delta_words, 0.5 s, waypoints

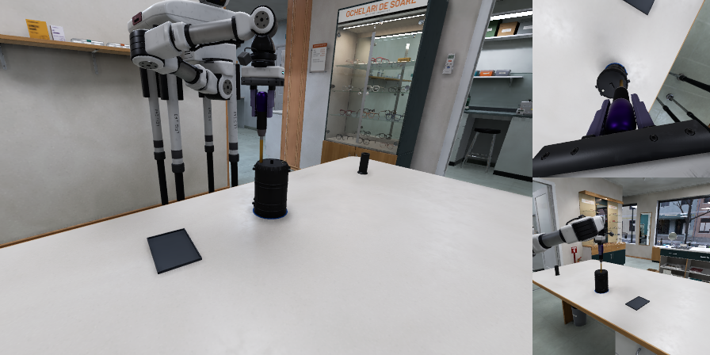R -10 65 733, 0 100 0, -95 0 33, 35. Base. Camera 377, 1 34 94, 100 -3 0

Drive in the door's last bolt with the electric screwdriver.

R right 1 up 13 near 1 tipaway 0 close 35
